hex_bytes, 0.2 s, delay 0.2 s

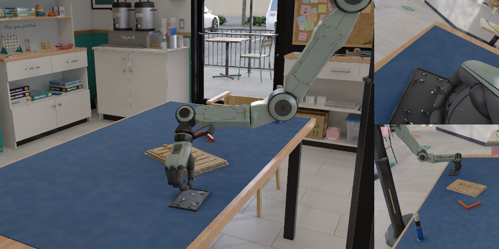R -1 618 1318, 21 97 -11, -49 0 -87, 0, tips 22 43 128, 24 69 131, 8 53 89, -13 49 80. Base. Camera 637, 0 28 96, 100 1 0

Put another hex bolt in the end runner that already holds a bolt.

8347F986D7F680081BFFF800800800800800800800800800800800800800800800
